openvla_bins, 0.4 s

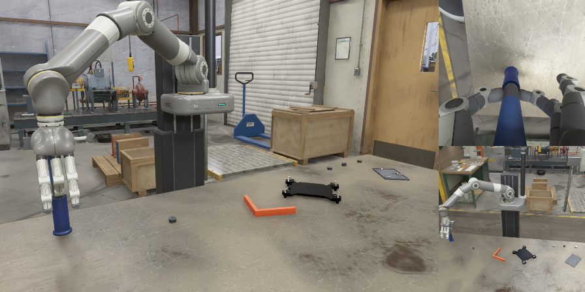R -429 121 850, -1 98 21, 51 19 -84, 23, tips 0 -26 157, 30 98 175, 0 21 160, -30 95 176. Base. Camera 426, 0 -98 -22

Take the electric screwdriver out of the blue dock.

128 124 127 128 128 128 14 128 128 128 128 126 129 128 128 128 128 128 128 128 128 128
